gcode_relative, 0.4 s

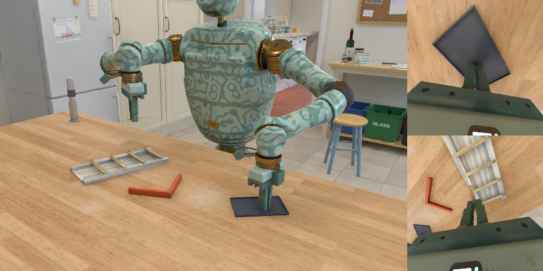R 528 -68 944, 0 0 -100, -48 -88 0, 8. L 513 419 775, 0 0 -100, -99 12 0, 6. Base. Camera 1318 786 1286, -77 -55 -33, -59 81 1

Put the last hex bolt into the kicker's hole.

T1 G91 G1 X0.5 Y0.3 Z-1.3 A0.3 B0.1 C-2.5 S0.5
T2 G91 G1 X0.1 Y0.7 Z4.4 A0.0 B0.0 C0.0 S0.2
